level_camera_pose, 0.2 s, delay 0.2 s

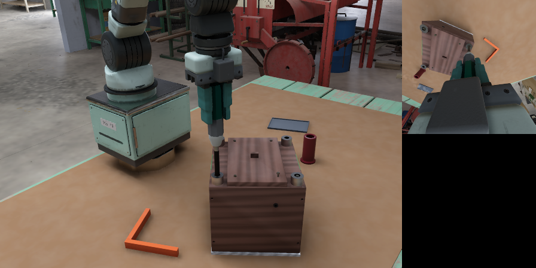R 15 289 662, 1 100 0, -88 1 -47, 29. Camera 634, -2 45 89, 100 4 0
R504572415501600500412501453029

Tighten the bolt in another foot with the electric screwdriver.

R504573415500600500412500453000
